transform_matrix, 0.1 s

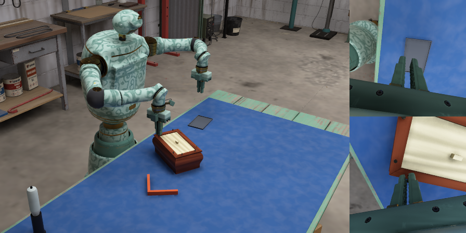R 493 -206 128, 2 0 -100, 100 -2 2, 6. L 447 272 174, 0 0 -100, 100 0 0, 11. Base. Camera 1489 -1600 1087, -49 75 -45, 83 55 2
right matrix: 0.015 1.000 0.021 0.493 1.000 -0.015 0.003 -0.206 0.003 0.021 -1.000 0.128; gripper: 0.006
left matrix: 0.003 1.000 -0.004 0.447 1.000 -0.003 0.000 0.272 0.000 -0.004 -1.000 0.174; gripper: 0.011
base: 0.000 0.000 0.000

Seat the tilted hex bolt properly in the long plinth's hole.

right matrix: 0.015 1.000 0.021 0.492 1.000 -0.015 0.003 -0.206 0.003 0.021 -1.000 0.125; gripper: 0.000
left matrix: 0.003 1.000 -0.005 0.447 1.000 -0.003 0.000 0.272 -0.001 -0.005 -1.000 0.173
